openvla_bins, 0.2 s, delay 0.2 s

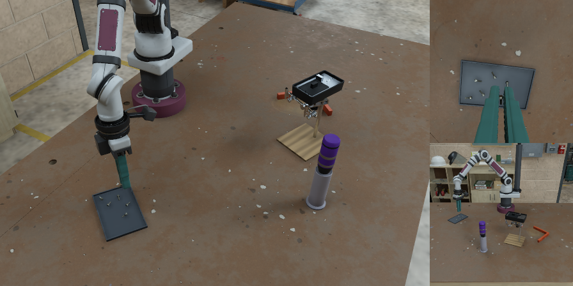R -204 87 926, 2 81 59, 47 51 -72, 6. Camera 767, 1 -75 -66

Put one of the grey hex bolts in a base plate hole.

156 105 129 117 143 125 16
